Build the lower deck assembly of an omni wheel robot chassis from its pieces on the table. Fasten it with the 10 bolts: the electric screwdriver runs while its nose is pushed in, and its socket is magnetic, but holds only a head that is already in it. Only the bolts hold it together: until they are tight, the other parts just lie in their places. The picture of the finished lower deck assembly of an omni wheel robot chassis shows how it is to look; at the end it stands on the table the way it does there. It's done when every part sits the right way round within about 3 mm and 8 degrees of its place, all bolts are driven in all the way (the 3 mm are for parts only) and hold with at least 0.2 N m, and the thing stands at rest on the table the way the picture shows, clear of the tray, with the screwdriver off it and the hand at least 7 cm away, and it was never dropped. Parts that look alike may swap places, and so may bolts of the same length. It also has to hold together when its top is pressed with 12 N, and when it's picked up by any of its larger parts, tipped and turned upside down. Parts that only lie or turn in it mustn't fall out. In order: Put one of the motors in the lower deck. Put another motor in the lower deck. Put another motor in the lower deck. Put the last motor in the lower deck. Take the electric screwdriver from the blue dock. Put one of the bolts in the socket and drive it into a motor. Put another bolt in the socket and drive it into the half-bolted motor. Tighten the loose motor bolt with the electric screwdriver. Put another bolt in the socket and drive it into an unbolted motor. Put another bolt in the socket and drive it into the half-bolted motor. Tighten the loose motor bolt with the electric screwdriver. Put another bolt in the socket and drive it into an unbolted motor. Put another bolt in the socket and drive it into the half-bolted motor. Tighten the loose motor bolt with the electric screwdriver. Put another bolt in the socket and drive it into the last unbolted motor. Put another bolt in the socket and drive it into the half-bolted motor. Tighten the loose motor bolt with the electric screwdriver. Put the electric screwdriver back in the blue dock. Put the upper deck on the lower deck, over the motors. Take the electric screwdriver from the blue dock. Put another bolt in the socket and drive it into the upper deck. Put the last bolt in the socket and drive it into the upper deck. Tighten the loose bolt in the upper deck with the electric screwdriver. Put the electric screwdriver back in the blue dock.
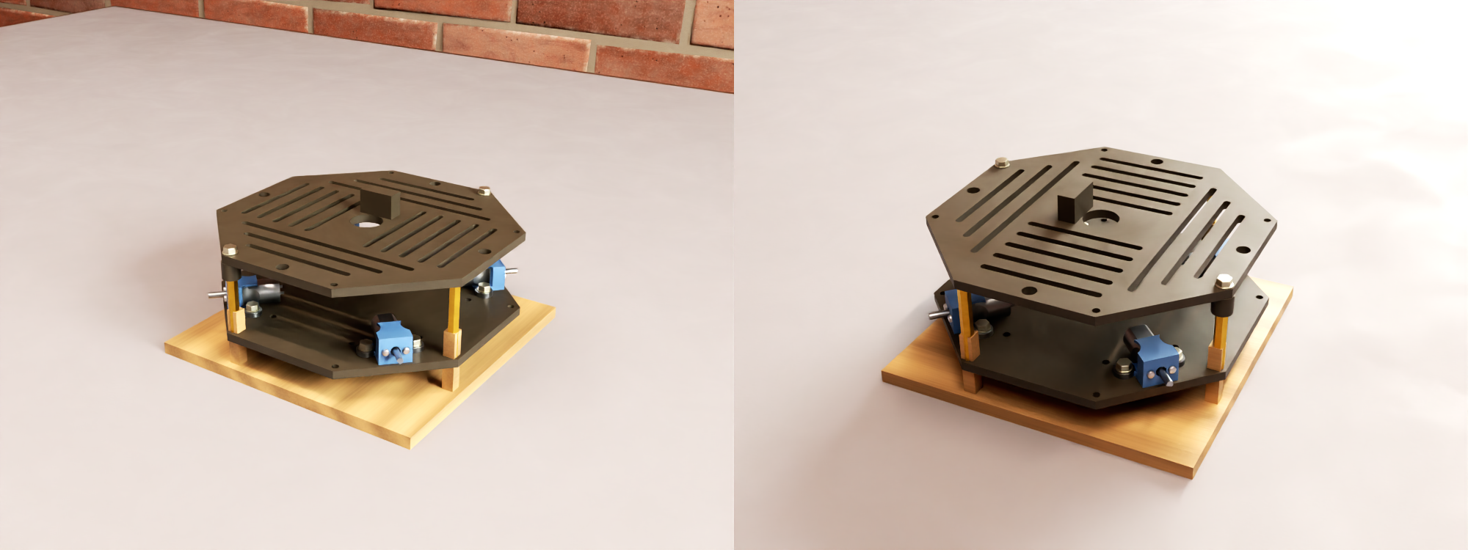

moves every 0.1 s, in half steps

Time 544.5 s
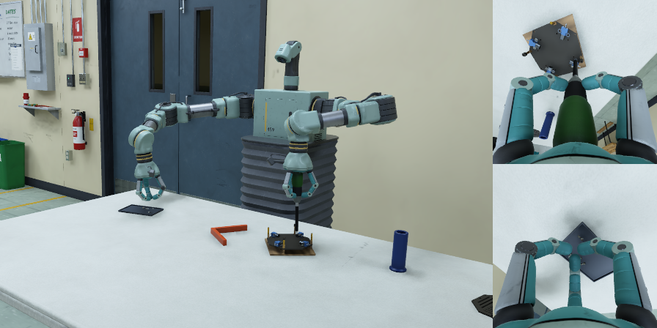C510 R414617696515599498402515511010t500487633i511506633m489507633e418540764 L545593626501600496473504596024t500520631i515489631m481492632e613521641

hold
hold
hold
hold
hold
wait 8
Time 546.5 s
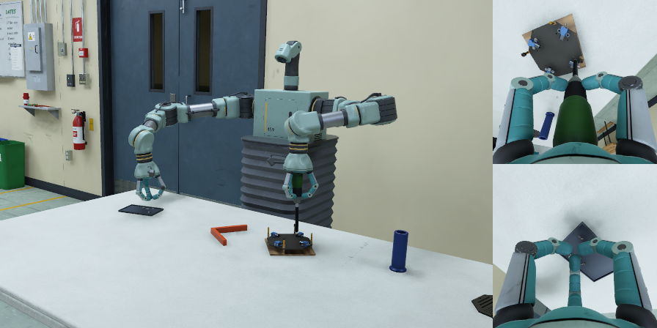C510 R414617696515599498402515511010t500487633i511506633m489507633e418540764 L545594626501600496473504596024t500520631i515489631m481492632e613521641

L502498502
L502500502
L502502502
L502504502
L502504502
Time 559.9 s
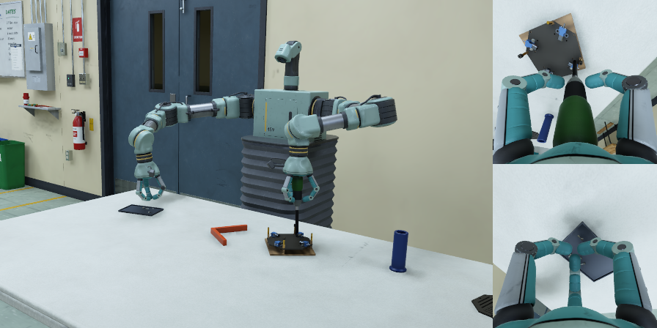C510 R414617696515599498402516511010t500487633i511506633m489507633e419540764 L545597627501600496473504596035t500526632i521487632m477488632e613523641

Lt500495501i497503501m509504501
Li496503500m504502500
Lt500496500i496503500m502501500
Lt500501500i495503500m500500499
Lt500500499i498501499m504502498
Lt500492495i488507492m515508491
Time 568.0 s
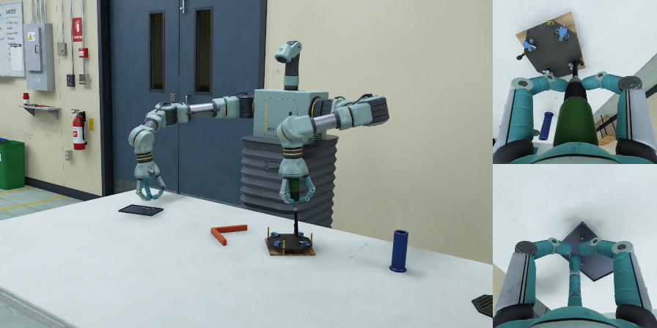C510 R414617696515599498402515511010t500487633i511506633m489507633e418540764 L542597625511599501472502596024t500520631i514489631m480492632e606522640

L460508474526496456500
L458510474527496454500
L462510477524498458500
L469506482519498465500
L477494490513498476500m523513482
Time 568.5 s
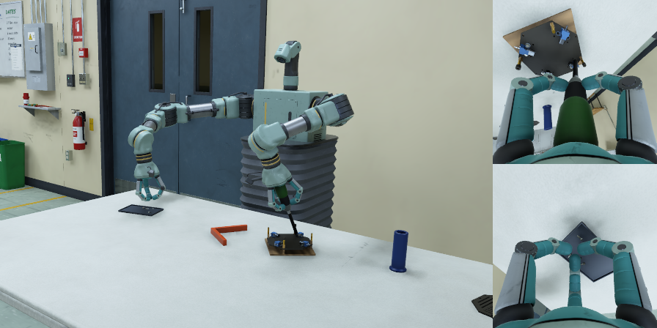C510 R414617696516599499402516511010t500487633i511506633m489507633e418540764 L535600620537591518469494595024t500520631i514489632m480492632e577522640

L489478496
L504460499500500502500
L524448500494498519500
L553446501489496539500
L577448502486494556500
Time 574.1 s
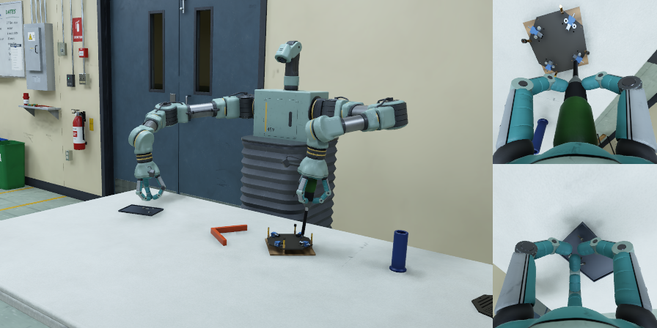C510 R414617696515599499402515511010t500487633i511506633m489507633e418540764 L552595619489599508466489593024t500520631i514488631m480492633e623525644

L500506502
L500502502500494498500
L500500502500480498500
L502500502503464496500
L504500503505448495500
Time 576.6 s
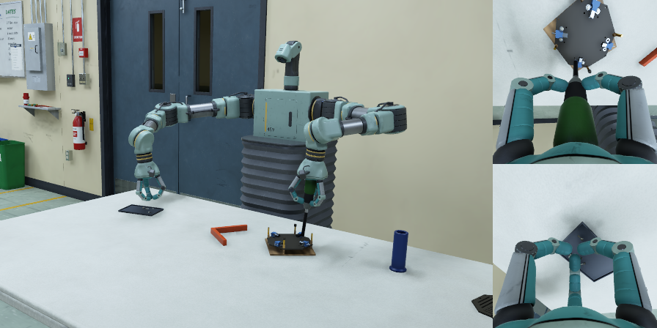C510 R414617696515599498402515511010t500487633i511506633m489507633e418540764 L553597619491599506400492498024t500520631i514488631m480492632e623528644

hold
hold
hold
hold
hold
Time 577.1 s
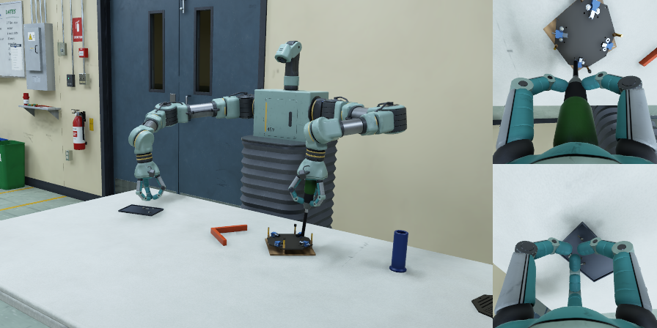C510 R414617696515599498402515511010t500487633i511506633m489507633e418540764 L553597619491599506400492498024t500520631i514488631m480492632e623528644

hold
hold
hold
hold
hold
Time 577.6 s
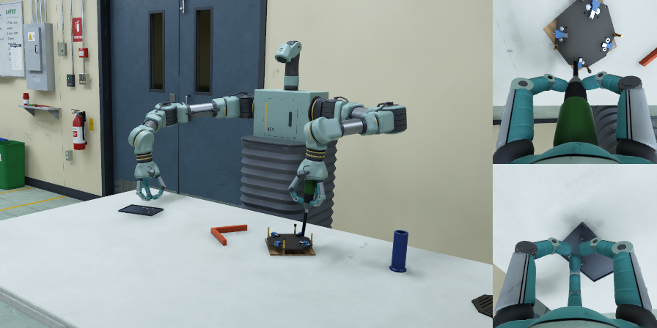C510 R414617696515599498402515511010t500487633i511506633m489507633e418540764 L553597619491599506400492498024t500520631i514488631m480492632e623528644

hold
hold
hold
hold
hold
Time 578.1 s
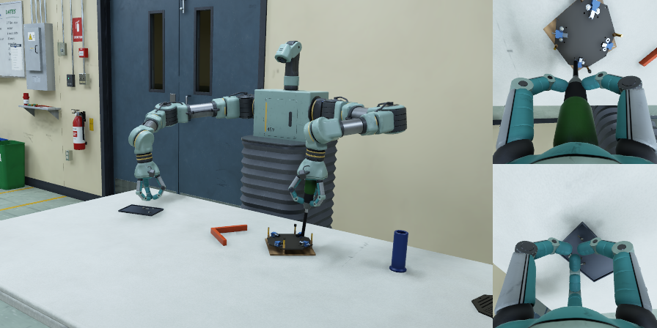C510 R414617696515599498402515511010t500487633i511506633m489507633e418540764 L553597619491599506400492498024t500520631i514488631m480492632e623528644

hold
hold
hold
hold
hold
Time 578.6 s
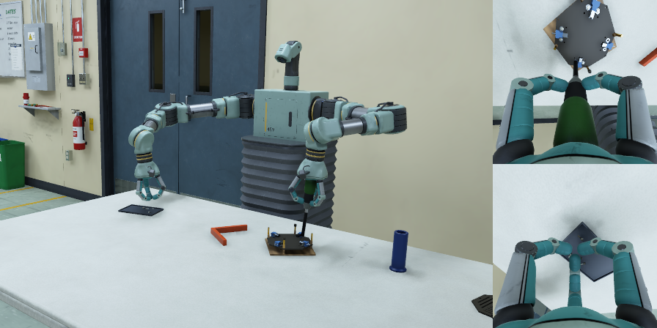C510 R414617696515599498402515511010t500487633i511506633m489507633e418540764 L553597619491599506400492498024t500520631i514488631m480492632e623528644

hold
hold
hold
hold
hold
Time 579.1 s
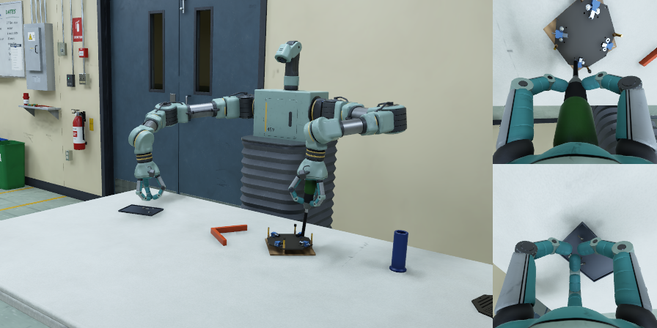C510 R414617696515599498402515511010t500487633i511506633m489507633e418540764 L553597619491599506400492498024t500520631i514488631m480492632e623528644

hold
hold
hold
hold
L502500502t500487491i482510485m522511484
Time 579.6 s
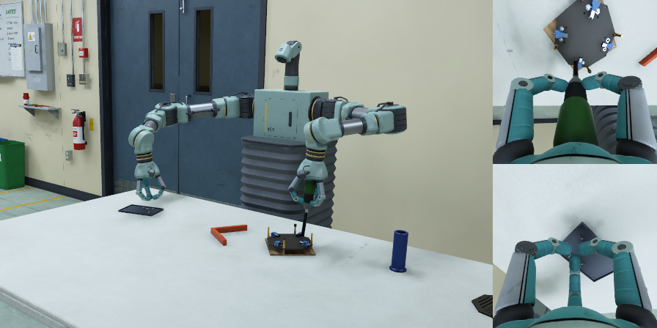C510 R414617696515599498402515511010t500487633i511506633m489507633e418540764 L553597619491599506400492498024t500520631i514488631m480492632e623528644

Lt500494496i491505494m511506494
L502502502t500501500i499500500m501500500
Lt500502500i501499500m499499500
Lt500502500i501499500m499499500
hold
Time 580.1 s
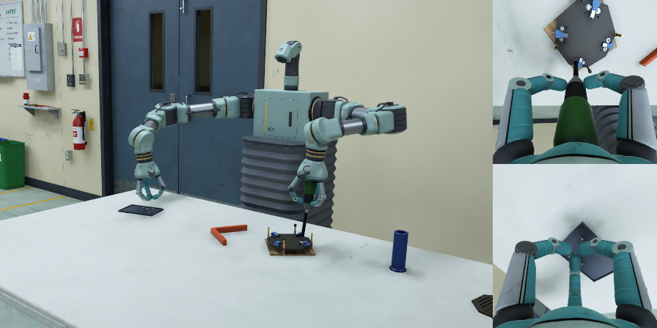C510 R414617696515599498402515511010t500487633i511506633m489507633e419540764 L553597619492599506400492498029t500523632i516487632m478491633e623528644

hold
L502502502i500500499
hold
L502504502
Lm500500499
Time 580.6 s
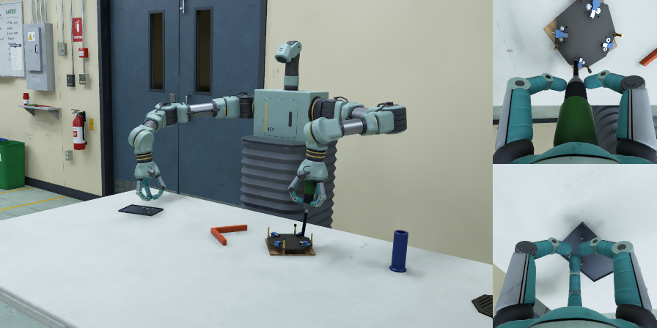C510 R414617696515599498402515511010t500487633i511506633m489507633e419540764 L553597619492599506400492498030t500523632i516487632m478491633e623528644

hold
hold
Lm501500500
hold
hold
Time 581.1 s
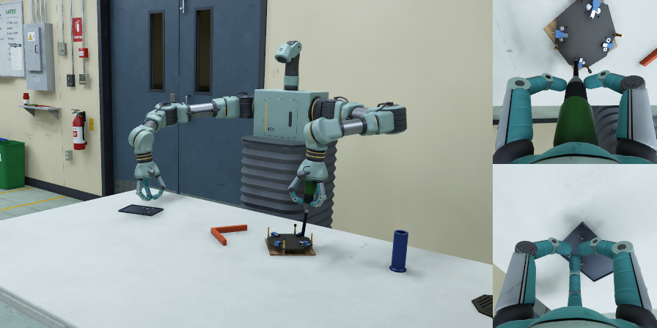C510 R414617696515599498402515511010t500487633i511506633m489507633e419540764 L553597619492599506400492498030t500523632i516487632m477491633e623529644

Lt500502500i502499500m498499500
hold
L502502502502500500500i502499500m497498500
L499502504504500501500i504499500m500498500
Li504500501m501498500
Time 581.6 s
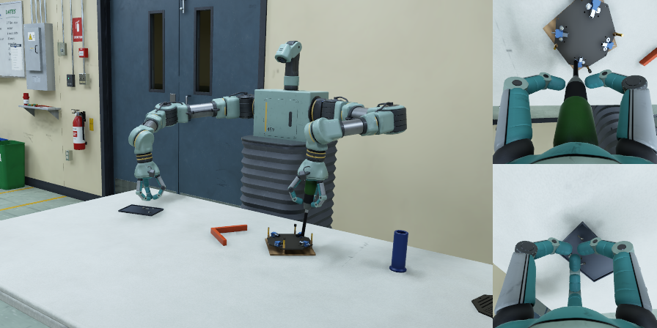C510 R414617696515599498402515511010t500487633i511506633m489507633e419540764 L553597619491599507400491498035t500525632i519486632m476489633e623529644

L499502506504500501500t500501501m502498500
Li502501501
hold
hold
Lt500497500i498502500m503501500
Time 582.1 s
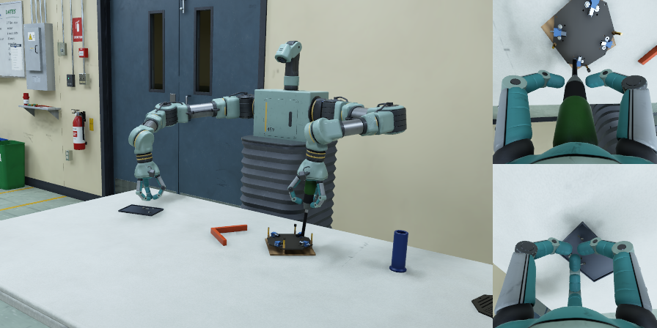C510 R414617696515599498402515511010t500487633i511506633m489507633e419540764 L553597619491599509400491498036t500526633i522487633m477487633e622529644

Lt500495500i496503500m509505500
Lt500495500i496503500m505502500
Lt500496500i496502500m505503500
Lt500500499i497502499m504502498
Lt500493494i487507491m514508490
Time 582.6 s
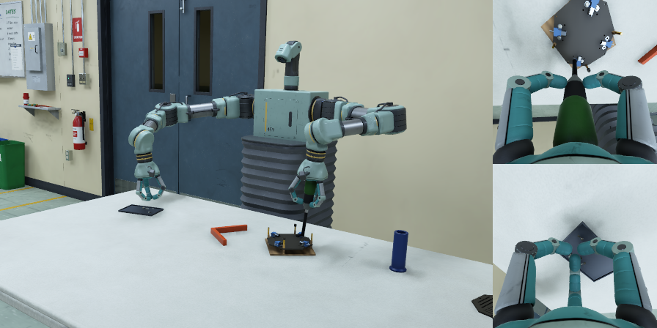C510 R414617696515599498402515511010t500487633i511506633m489507633e419540764 L553597620491599509400491498027t500522633i519489633m481489634e622529644

Lt500485490i479512483m522513482
Lt500482488i476514478m525514477
Lt500483489i477513480m524514478
Lt500484489m524513479
hold
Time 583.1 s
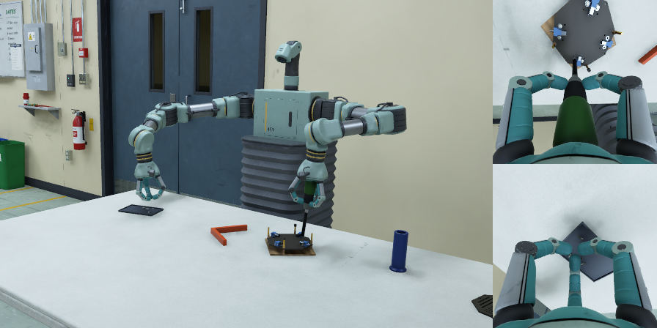C510 R414617696515599498402515511010t500487633i511506633m489507633e419540764 L553597620491599509400491498024t500520631i517490632m483490632e622529643

hold
hold
Lt500485490i478513481
L500506502m523513480
L502510500
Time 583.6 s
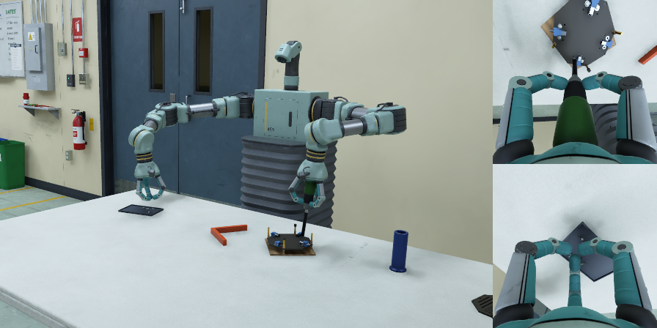C510 R414617696515599498402515511010t500487633i511506633m489507633e419540764 L553597620491599509400491498024t500520631i517490632m483490632e622529643

L502516500
L502518500i479513482
L500518500m523513481
L500518500
Lm523513480
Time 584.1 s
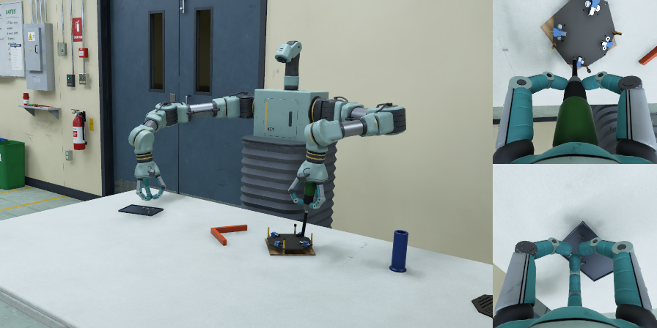C510 R414617696515599498402515511010t500487633i511506633m489507633e419540764 L553598619491599509400491498024t500520631i517490632m483490632e622529643

Li478513481
L502518502
Lm524513480
Lt500485490
hold
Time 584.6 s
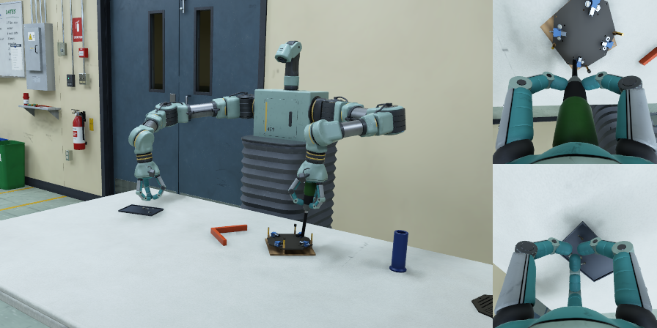C510 R414617696515599498402516511010t500487633i511506633m489507633e419540764 L553598620491599509400491498024t500520631i517490631m483490632e622529643

hold
hold
L502518500
hold
hold
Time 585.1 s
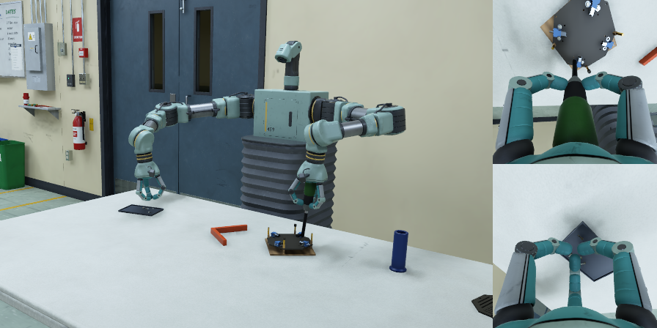C510 R414617696515599498402516511010t500487633i511506633m489507633e419540764 L553599619491599509400491498024t500520631i516489631m482492632e622530643

hold
hold
hold
Li480514482
hold
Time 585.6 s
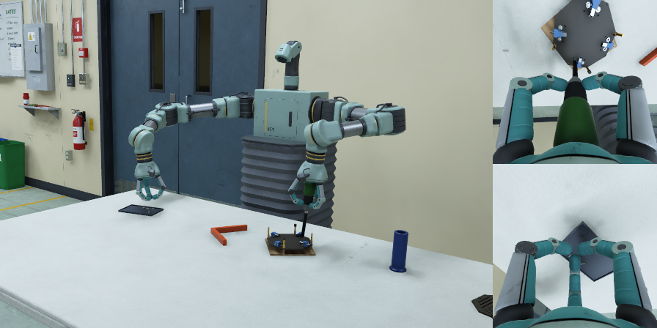C510 R414617696515599498402516511010t500487633i511506633m489507633e419540764 L553599619491599509400491498024t500520631i515489631m481492632e622530643

hold
hold
hold
hold
hold
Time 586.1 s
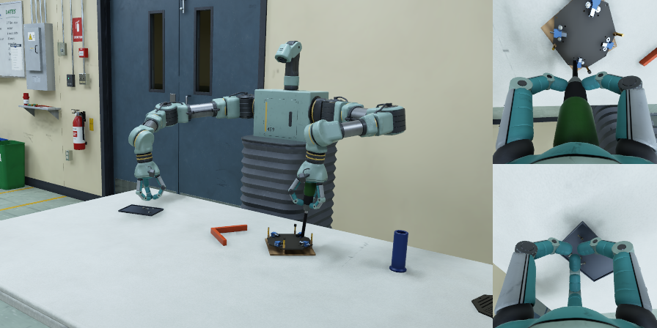C510 R414617696515599498402516511010t500487633i511506633m489507633e419540764 L553599619491599509400491498024t500520631i515489631m481492632e622530643

hold
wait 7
L501516504
L502512502
L501506504
L501500504
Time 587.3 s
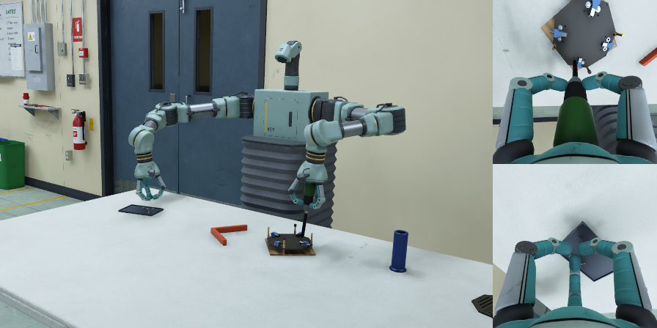C510 R414617696515599498402516511010t500487633i511506633m489507633e419540764 L553598619491599509400491498024t500520631i515489631m481492632e622529643

L503498505
L503494505
Lm525511480
hold
hold
